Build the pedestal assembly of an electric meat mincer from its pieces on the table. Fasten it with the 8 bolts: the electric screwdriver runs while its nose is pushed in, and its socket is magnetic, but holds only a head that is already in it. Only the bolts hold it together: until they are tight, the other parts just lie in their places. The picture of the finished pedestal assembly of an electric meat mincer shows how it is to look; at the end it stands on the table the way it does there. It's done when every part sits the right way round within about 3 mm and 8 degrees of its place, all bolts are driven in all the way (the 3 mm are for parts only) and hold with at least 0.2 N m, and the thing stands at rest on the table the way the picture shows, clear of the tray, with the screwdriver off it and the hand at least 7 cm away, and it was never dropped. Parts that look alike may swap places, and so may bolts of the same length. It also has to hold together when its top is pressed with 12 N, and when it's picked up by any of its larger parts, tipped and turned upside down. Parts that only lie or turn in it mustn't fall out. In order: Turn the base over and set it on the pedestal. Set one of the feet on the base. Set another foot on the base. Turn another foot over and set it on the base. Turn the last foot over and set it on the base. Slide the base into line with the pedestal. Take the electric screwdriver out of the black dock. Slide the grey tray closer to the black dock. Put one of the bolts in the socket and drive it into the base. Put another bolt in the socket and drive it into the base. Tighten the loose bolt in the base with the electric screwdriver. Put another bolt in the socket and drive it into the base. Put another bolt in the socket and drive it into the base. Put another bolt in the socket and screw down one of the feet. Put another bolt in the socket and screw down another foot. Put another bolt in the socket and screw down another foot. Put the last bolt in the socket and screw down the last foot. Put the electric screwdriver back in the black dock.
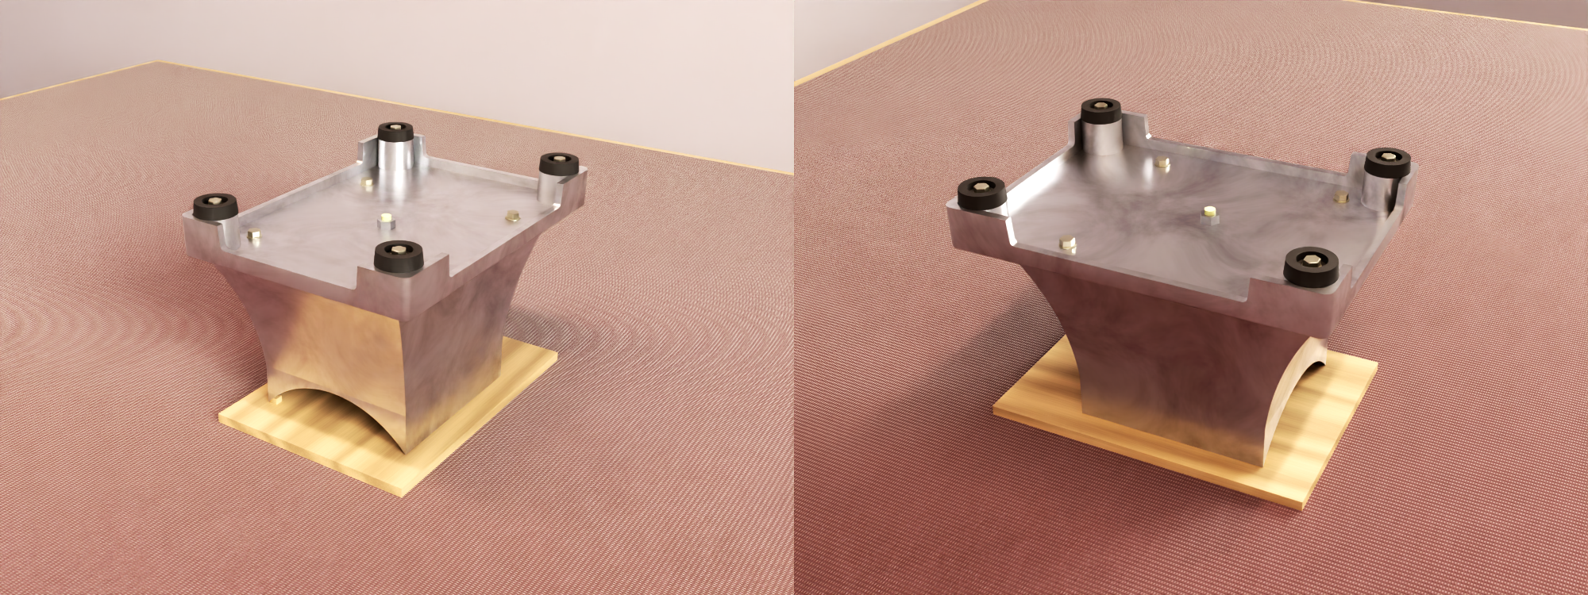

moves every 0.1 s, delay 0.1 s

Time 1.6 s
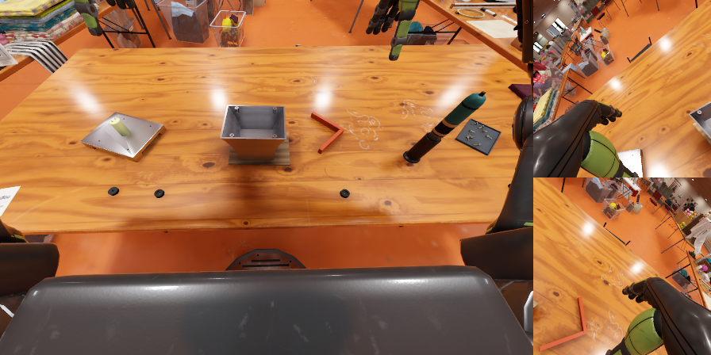C559 R558540358500600500497500600096t515488623i521606624m504606625r487607622l472604602e605542301 L435526347500600500503500400096t515512623i521394624m504394625r487393622l472396602e392533294 E499558

R500499499 L500499499
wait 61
R500496499 L500496499
R500491499e500492500 L500491499e500492500
R500485499 L500485499
R500479499e501480500 L500479498e499480500
R500475498e501474499 L500475498e498475500
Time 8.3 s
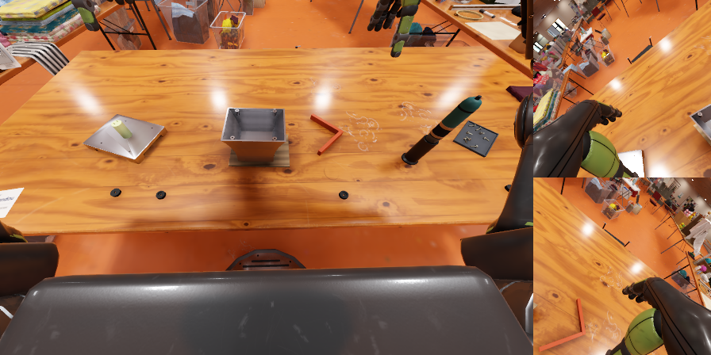C559 R558538359500600500497500600096t515488623i521606624m504606625r487607622l472604602e605541301 L435524347500600500503500400096t515512623i521394624m504394625r487393622l472396602e392532295 E499558

R500469498e502469500 L500469499e498469500
R500468499e501469501 L500469499e498468501
R500466499e501467501 L500466499e498466502
R500464499e501465502 L500464499e497465503
R500464499e502465502 L500464499e496464504
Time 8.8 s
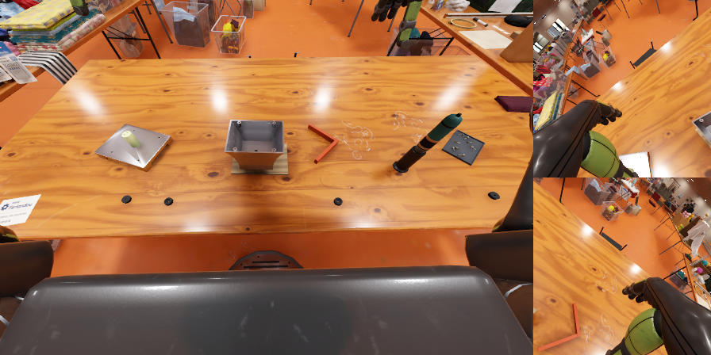C559 R558533358500600500497500600096t515488623i521606624m504606625r487607622l472604602e604538300 L435520347500600500503500400096t515512623i521394624m504394625r487393622l472396602e393529293 E499558

R500466499e503466503 L500466498e495466505
R500468498e503469503 L500468498e494468506
R500472499e504473504 L500472499e493471507
R500477499e504477505 L500477499e492476508
R499482499e504482505 L500482499e492481508
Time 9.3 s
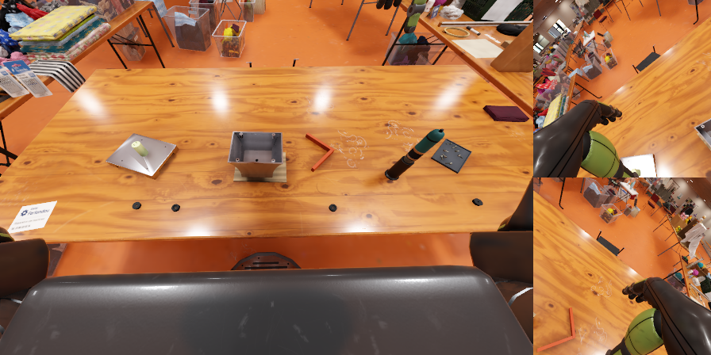C559 R558529358500600500497500600096t515488623i521606624m504606625r487607622l472604602e604533300 L435516346500600500503500400096t515512623i521394624m504394625r487393622l472396602e394524292 E499558

R500488499e504488505 L500489499e492487507
Re504495504 L500494499e493493507
R500498498 Le495498506
Re502500502
hold
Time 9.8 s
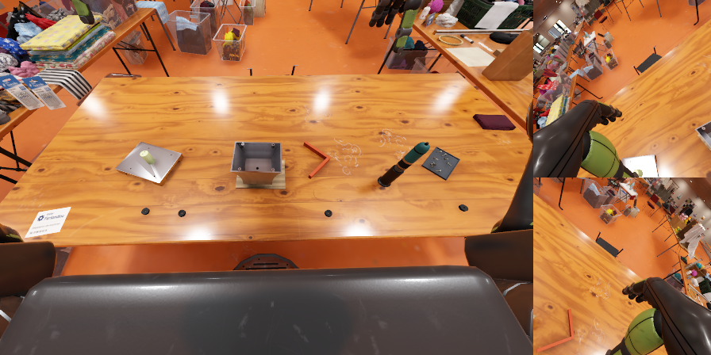C559 R558538358500600500497500600096t515488623i521606624m504606625r487607622l472604602e605539300 L435524346500600500503500400096t515512623i521394624m504394625r487393622l472396602e392531294 E499558

hold
hold
hold
R500498499
hold
L500499499 B500504500
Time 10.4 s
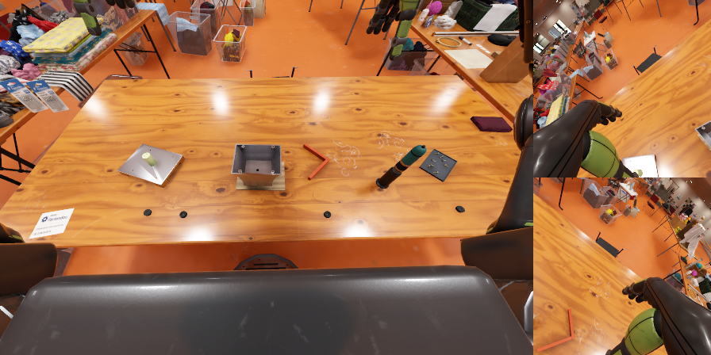C559 R558540358500600500497500600096t515488623i521606624m504606625r487607622l472604602e605542300 L435526346500600500503500400096t515512623i521394624m504394625r487393622l472396602e391532293 E499558

B500512500
B500521500
B500529500
B500537500
B500544500
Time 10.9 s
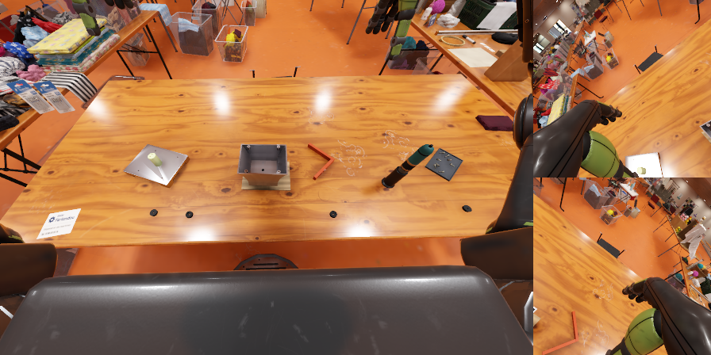C559 R557540358499600500497500600096t515488623i521606624m504606625r487607622l472604602e601542300 L435526346499600500503500400096t515512623i521394624m504394625r487393622l472396602e387532293 E499558

B500549500
B500554500
B500558500
B500562500
B500564501
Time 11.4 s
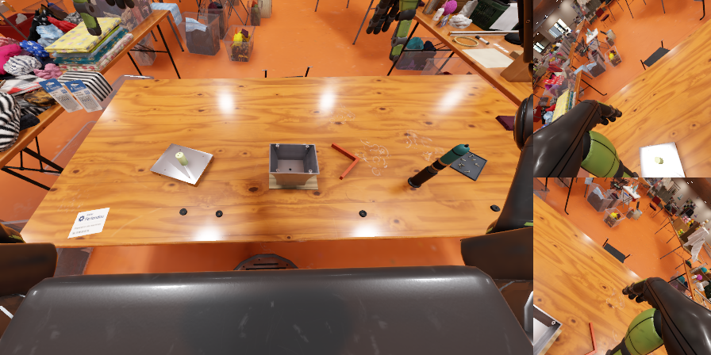C559 R558540358500600500497500600096t515488623i521606624m504606625r487607622l472604602e601542300 L435526346500600500503500400096t515512623i521394624m504394625r487393622l472396602e387532293 E499558

B500563501
B500563500
B500561500
B500559500
B500555500
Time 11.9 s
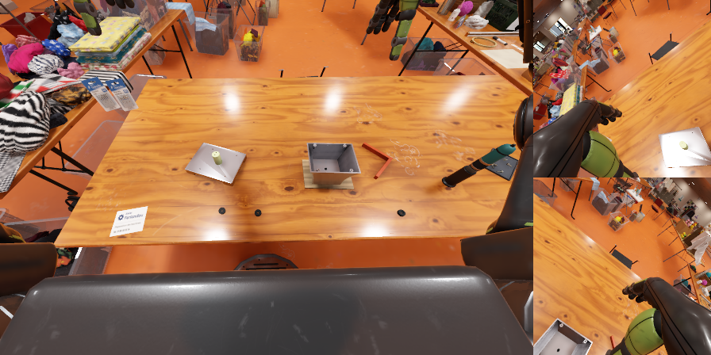C559 R558540358500600500497500600096t515488623i521606624m504606625r487607622l472604602e602542300 L435526346500600500503500400096t515512623i521394624m504394625r487393622l472396602e388532293 E499558

B500550500
B500543500
B500536500
B500529500
B500520500
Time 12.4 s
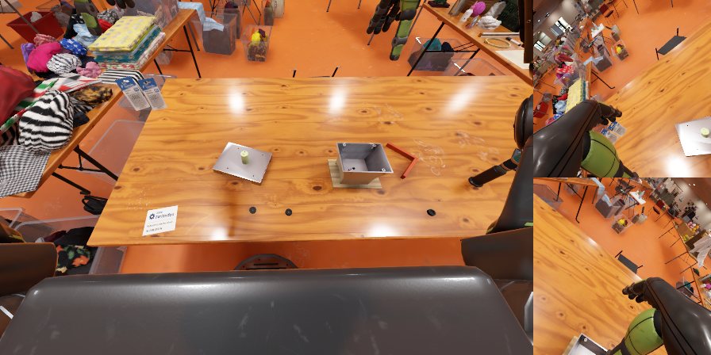C559 R558540358500600500497500600096t515488623i521606624m504606625r487607622l472604602e606542300 L436526346500600500503500400096t515512623i521394624m504394625r487393622l472396602e393532294 E499558

B500512500
hold
hold
hold
hold
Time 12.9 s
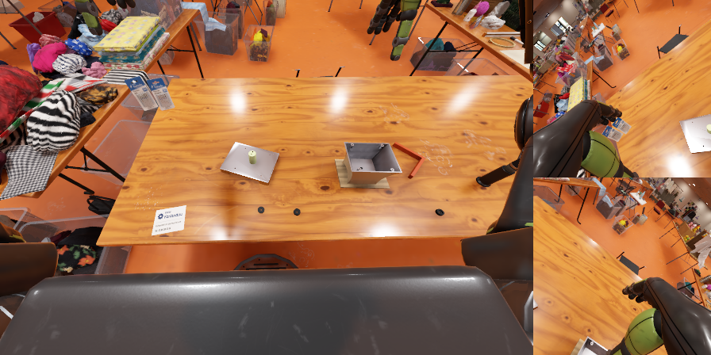C559 R558540358500600500497500600096t515488623i521606624m504606625r487607622l472604602e606542300 L436526346500600500503500400096t515512623i521394624m504394625r487393622l472396602e392532294 E499558

hold
hold
hold
hold
hold
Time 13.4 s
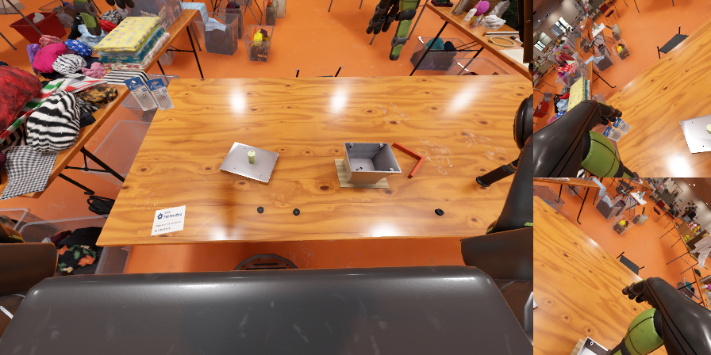C559 R558540358500600500497500600096t515488623i521606624m504606625r487607622l472604602e605542300 L435526346500600500503500400096t515512623i521394624m504394625r487393622l472396602e391532293 E499558

hold
hold
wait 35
Lr500504501
Li501500500m501500500r500524499l501512505
Li502500500m502500500r501557481l504543504
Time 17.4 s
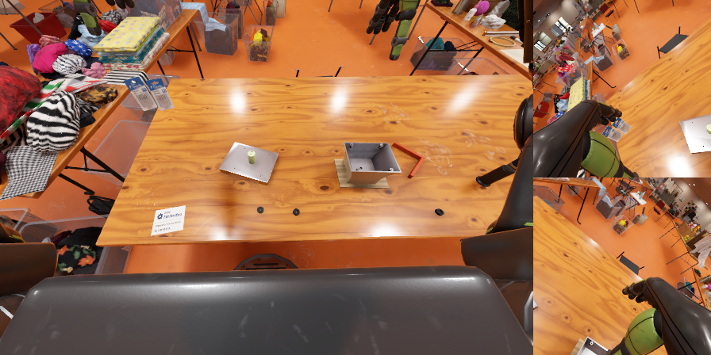C559 R558540358500600500497500600096t515488623i521606624m504606625r487607622l472604602e605542300 L435526346500600500503500400096t515512623i521394624m504394625r487394622l472396602e391532293 E499558

Li502500500r502558455l507562480
Lr503535451l505548456
Lr501510470l502519458
Lr501501491l500501480
Lr500500494l501500494
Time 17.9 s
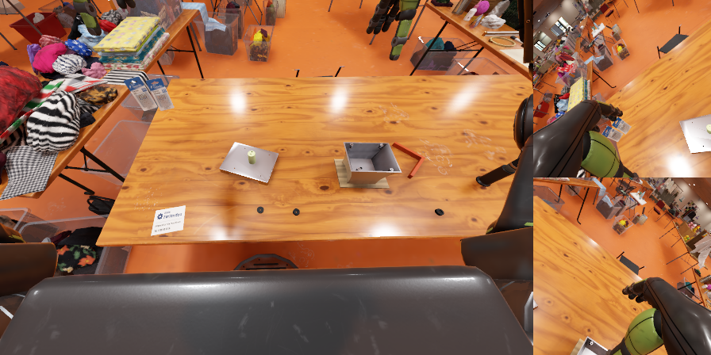C559 R558540358500600500497500600096t515488623i521606624m504606625r487607622l472604602e605542300 L435526346500600500503500400096t515512623i523394624m506394625r490460572l478463567e391532293 E499558

Lr500499495l501499496
Lr500500498l501500498
Lr500500499l500499499
hold
Ll500500499
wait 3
R499499499500500501500
R497500498500500502500
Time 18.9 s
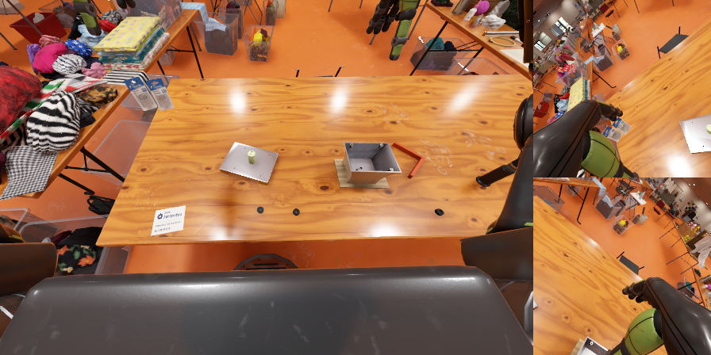C559 R558540358500600500497500600096t515488623i521606624m504606625r487607622l472604602e605542300 L435526346500600500503500400096t515512623i523394624m506394625r490460566l479461560e391532293 E499558

R494501498499500505500
R491502497498501507500e502501499
R488503497498501509500
R486503496497501512500e503502497
R483504494495502515500
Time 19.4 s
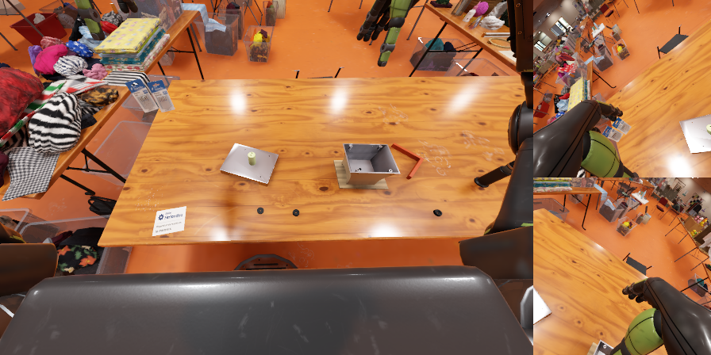C559 R553542358490599498497502600096t515488623i521606624m504606625r487607622l472604602e605544300 L435528346500600500503500400096t515512623i523394624m506394625r490460566l479461560e391533293 E499558

R481501492494503517500e503503497
R478500492493503519500e505502496
R477500491491504521500e506504496
R475498489489505524500e505506495 Le499500500
R474497487486505526500e506507494
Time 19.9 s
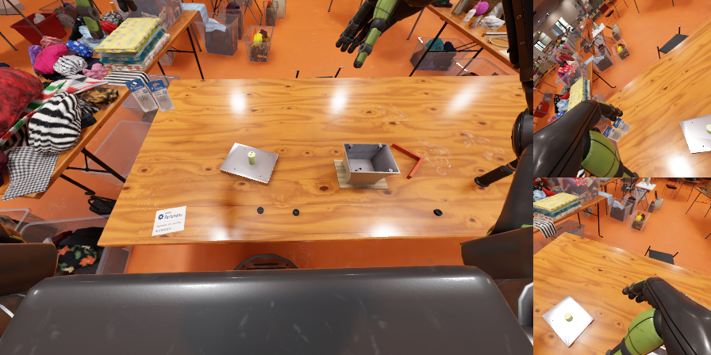C559 R541543354458590487500514599096t515488623i521606624m504606625r487607622l472604602e608546299 L435527346500600500503500400096t515512623i523394624m506394625r490460566l479461560e391533293 E499558

R475494484482506527500e505508495
R476485483480508529500e506505495
R477484484476509530500e507506493
R480481486472509531500e507506493 Le500501500
R483478487468509532500e507508493
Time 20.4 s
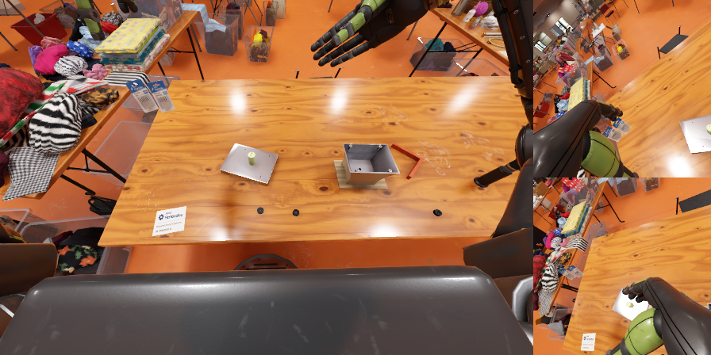C559 R526537345417548471497548588096t515488623i521606624m504606625r487607622l472604602e611550295 L435528346500600500503500400096t515512623i523394624m506394625r490460566l479461560e391533293 E499558

R487473488464510532500e507508492
R492468491460510533500
R498469497456509533500e508507491
R503470502452508533500
R509470508448507533500e507506490
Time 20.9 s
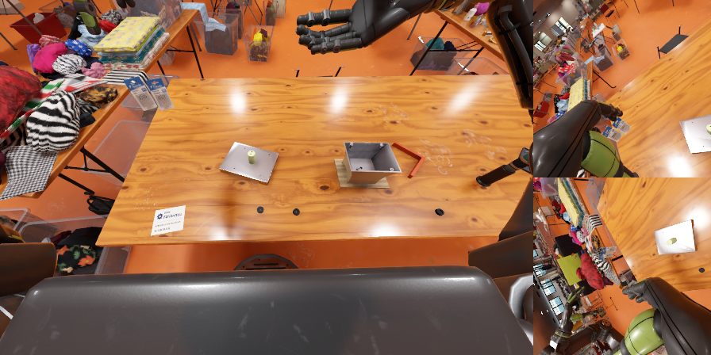C559 R520516342407465485462587533096t515488623i521606624m504606625r487607622l472604602e615550290 L435525346500600500503500400096t515512623i523394624m506394625r490460566l479461560e391531293 E499558

R515472513446505533500
R520478518444503533500e508504489
R523484522444500533500
R527482524446499534500e506504491
R529481523453499534500
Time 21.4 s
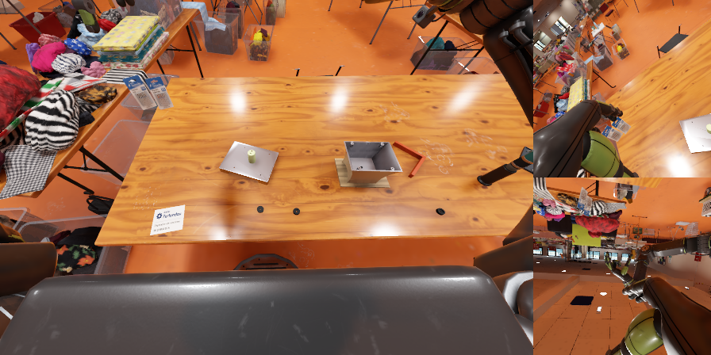C559 R531502354443435550418541460096t515488623i521606624m504606625r487607622l472604602e619554285 L435525346500600500503500400096t515512623i523394624m506394625r490460566l479461560e391532294 E499558

R529482523459500532500e504500493
R528482521465501530500e503497495
R527482519470502528500
R525487518471502526500e501498498
R522492517471502524500 Le501501501
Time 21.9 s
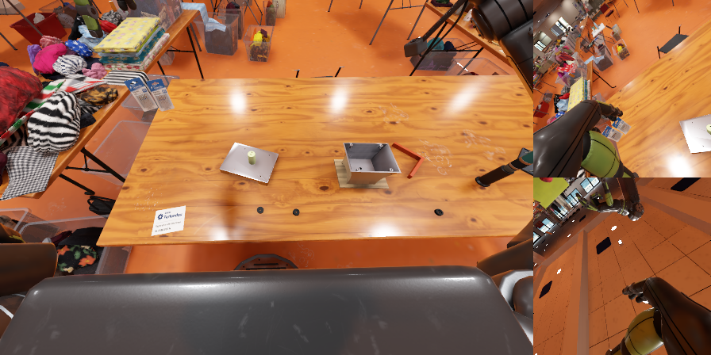C559 R546496367472460587416467458096t515488623i521606624m504606625r487607622l472604602e622555281 L435527346500600500503500400096t515512623i523394624m506394625r490460566l479461560e391532293 E499558

R518500514471500521500
R514508511470498519500e502496498
R510508506471497517500 Le501499500
R504516503467495516500
R498518499467494514500e500495500
